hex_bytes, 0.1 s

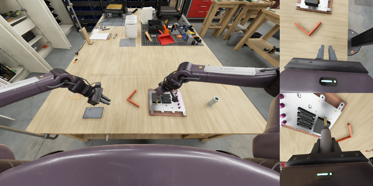R 136 551 387, -19 93 32, -87 0 -50, 36. L -210 545 307, 56 83 0, 0 0 -100, 15. Base. Head 0 55. Camera 722, 0 82 57, 100 0 0

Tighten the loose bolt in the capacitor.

800800800800800800FFF800800800800800800DDD800800800800800
